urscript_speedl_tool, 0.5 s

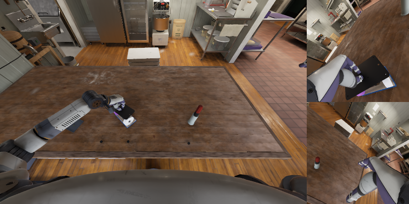R 510 191 252, 0 100 0, 0 0 100, 96, tips 15 -12 123, 21 106 124, 4 106 125, -13 107 122, -28 104 102. L -216 570 394, 0 100 4, -58 4 -81, 0, tips 16 -38 124, 16 -55 125, 6 -45 63, -11 -43 56, -22 -42 51. Base. Head 0 52. Camera 699, 0 79 61, 100 0 0

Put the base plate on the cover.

speedl(in_tool([0.000, 0.000, 0.000, 0.00, 0.00, 0.00]), a=5) # right
rq_move(0) # right
set_thumb([0.000, 0.000, 0.000]) # right
set_index([0.000, 0.000, 0.000]) # right
set_middle([0.000, 0.000, 0.000]) # right
set_ring([0.000, 0.000, 0.000]) # right
set_little([0.000, 0.000, 0.000]) # right
speedl(in_tool([0.002, 0.000, 0.016, 0.00, 0.00, 0.00]), a=5) # left
rq_move(255) # left
set_thumb([0.000, 0.000, 0.000]) # left
set_index([0.000, 0.000, 0.000]) # left
set_middle([0.000, 0.000, 0.000]) # left
set_ring([0.000, 0.000, 0.000]) # left
set_little([0.000, 0.000, 0.000]) # left
set_base([0.000, 0.000, 0.000])
set_head([0.00, 0.00])
